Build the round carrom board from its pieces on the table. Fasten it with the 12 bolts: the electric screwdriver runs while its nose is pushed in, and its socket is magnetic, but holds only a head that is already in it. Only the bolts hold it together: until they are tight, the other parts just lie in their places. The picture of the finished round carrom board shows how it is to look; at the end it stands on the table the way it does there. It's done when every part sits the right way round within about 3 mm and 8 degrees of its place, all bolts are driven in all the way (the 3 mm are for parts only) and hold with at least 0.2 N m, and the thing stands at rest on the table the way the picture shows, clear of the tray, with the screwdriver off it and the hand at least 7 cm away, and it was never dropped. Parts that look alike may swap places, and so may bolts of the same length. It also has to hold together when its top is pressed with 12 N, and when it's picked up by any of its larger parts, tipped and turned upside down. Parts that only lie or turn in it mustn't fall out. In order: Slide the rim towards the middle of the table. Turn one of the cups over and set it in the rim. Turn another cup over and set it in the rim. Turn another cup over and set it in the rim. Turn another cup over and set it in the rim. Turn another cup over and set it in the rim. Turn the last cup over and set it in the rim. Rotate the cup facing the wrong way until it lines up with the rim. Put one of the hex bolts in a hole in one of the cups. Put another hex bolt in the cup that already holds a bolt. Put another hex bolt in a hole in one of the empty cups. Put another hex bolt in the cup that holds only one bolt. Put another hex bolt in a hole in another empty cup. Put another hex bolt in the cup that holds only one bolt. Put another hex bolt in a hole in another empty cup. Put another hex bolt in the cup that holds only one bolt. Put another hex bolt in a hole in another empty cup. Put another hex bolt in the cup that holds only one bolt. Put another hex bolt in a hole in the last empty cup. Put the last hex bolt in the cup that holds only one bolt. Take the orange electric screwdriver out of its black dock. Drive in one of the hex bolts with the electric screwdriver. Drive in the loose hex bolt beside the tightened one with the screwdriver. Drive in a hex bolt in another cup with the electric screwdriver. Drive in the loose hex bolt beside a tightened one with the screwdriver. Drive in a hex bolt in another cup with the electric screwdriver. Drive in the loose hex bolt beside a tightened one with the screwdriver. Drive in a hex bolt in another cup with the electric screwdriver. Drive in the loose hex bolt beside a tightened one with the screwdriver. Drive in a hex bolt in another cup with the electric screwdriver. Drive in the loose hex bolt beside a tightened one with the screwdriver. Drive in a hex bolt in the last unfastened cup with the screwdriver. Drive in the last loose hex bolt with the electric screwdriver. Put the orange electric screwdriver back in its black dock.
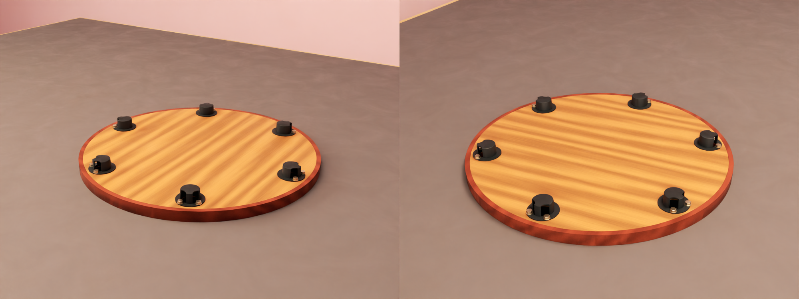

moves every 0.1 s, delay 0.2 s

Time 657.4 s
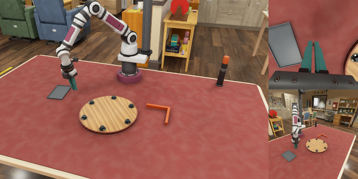C533 R415675516508599515590499457006

R516501501500480499500
R515505501500482499500
R512511501500485500500
R509515501500490500500
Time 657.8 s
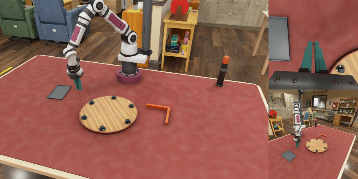C533 R423676517503598517599499487006

R505515500500494500500
R502511500
R500508500
R500504500
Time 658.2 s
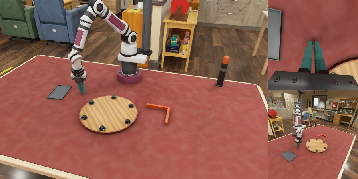C533 R425682517501598517600500498006

R500501500500500500510
R500500500
hold
hold
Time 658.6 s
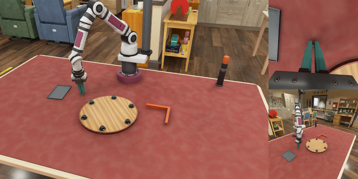C533 R425683517501598517600499498016

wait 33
R500500500502500500500
R500499500506500500500
R501498500510500500500
R501497500515500500500
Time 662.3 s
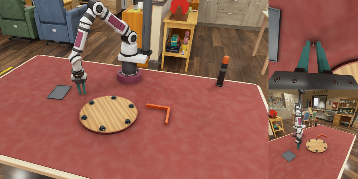C533 R425683517501598521600499498016

R500498500518500500500
R500498500518500500500
R500499500518500500500
R500500500518500500500
